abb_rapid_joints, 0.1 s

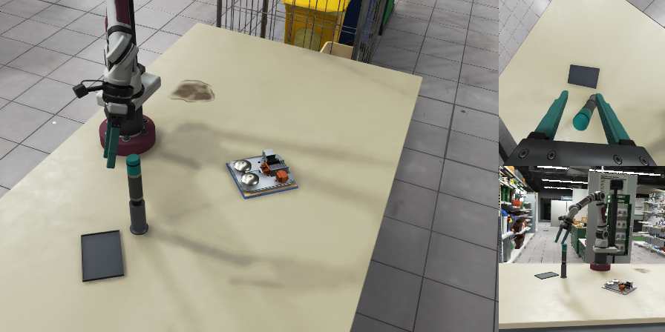R joints 55 5 115 -32 50 -95, 181 -350 1008, 0 -38 -93, -62 72 -30, 54. Camera 786 -1160 1820, -24 73 -64, 93 36 7
MoveAbsJ [55.0,5.1,114.8,-31.6,49.9,-95.2], vmax, fine, tool0;
g_MoveTo 53.6;

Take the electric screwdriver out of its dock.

MoveAbsJ [55.4,3.8,123.8,-33.9,36.5,-79.6], vmax, fine, tool0;
